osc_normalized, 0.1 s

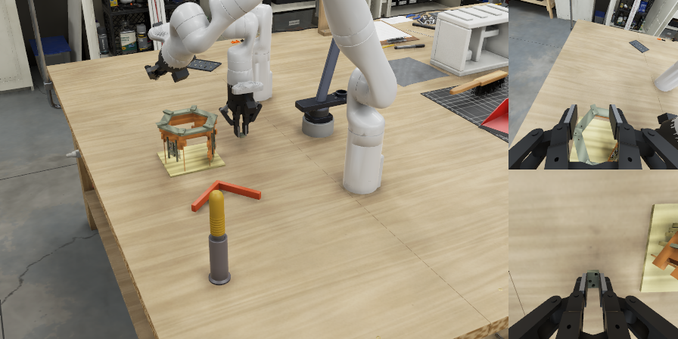R 260 -12 59, 1 3 -100, 100 -5 0, 15. L 485 11 283, 1 -81 -59, -98 -12 15, 44. Camera 864 1396 827, -36 -78 -51, -91 42 0

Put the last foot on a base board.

[-0.006, -0.045, 0.105, 0.076, 0.008, -0.130, 1.00, 0.014, 0.039, 0.040, -0.104, 0.122, 0.058, -0.04]
